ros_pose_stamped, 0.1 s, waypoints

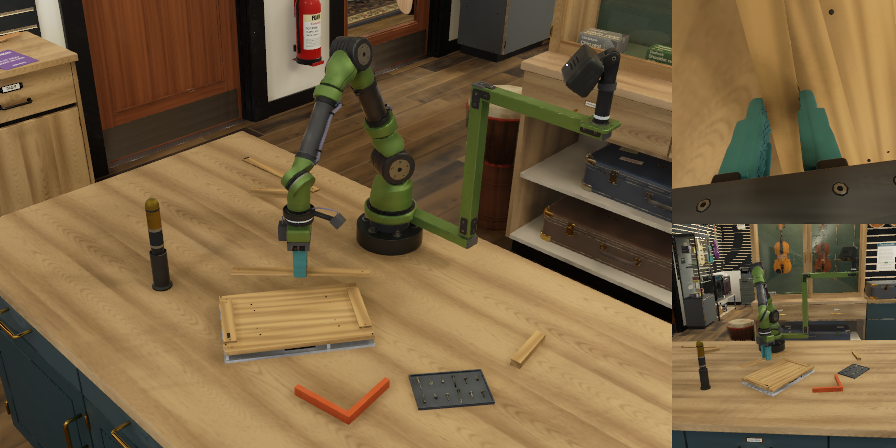R 331 27 74, 0 0 -100, 72 70 0, 26. Camera 1329 1145 1051, -61 -61 -50, -71 70 0
pose: {position: {x: 0.3313, y: 0.0266, z: 0.0741}, orientation: {x: -0.390, y: -0.921, z: -0.002, w: 0.001}}
gripper: {position: 0.0255}

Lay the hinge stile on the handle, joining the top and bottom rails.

pose: {position: {x: 0.3362, y: 0.0374, z: 0.0750}, orientation: {x: -0.350, y: -0.937, z: -0.002, w: 0.001}}
gripper: {position: 0.0006}
